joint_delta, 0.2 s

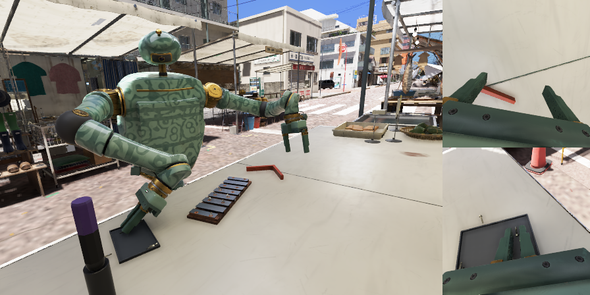R joints 96 27 -116 93 122 -141 39, 494 -294 18, -4 -76 -64, -100 5 0, 13. L joints 49 67 -29 109 107 -114 -35, 504 412 103, 21 0 -98, 96 -18 20, 105. Torso joints 224. Base. Camera 1112 -370 374, -81 53 -25, 56 83 -5

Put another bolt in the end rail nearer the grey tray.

R499499501498499500499487 B500500500
